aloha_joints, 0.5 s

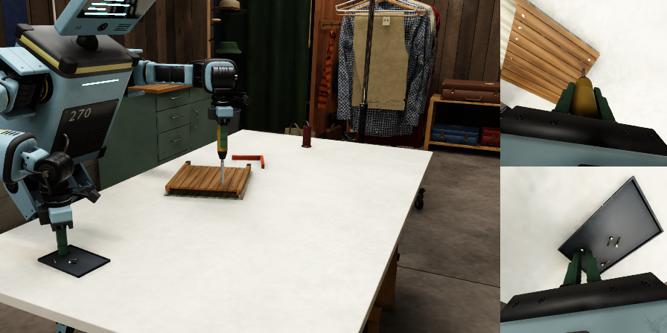R joints 87 73 -76 94 80 -75 147, 462 -484 777, 0 0 -100, 81 -58 0, 10. L joints 118 14 -84 68 88 -95 -86, 599 71 949, 0 -1 -100, 64 -77 0, 34. Torso joints 394. Base. Camera 1361 -1259 1328, -43 86 -29, 89 45 2
[2.058, 0.243, -1.472, 1.190, 1.543, -1.659, -1.498, 0.31, 1.526, 1.281, -1.335, 1.644, 1.402, -1.313, 2.560, 0.09, 0.394, 0.000, 0.000, 0.000]

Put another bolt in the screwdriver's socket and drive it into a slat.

[2.045, 0.241, -1.475, 1.180, 1.534, -1.648, -1.506, 0.22, 1.521, 1.275, -1.336, 1.637, 1.399, -1.307, 2.559, 0.09, 0.394, 0.000, 0.000, 0.000]
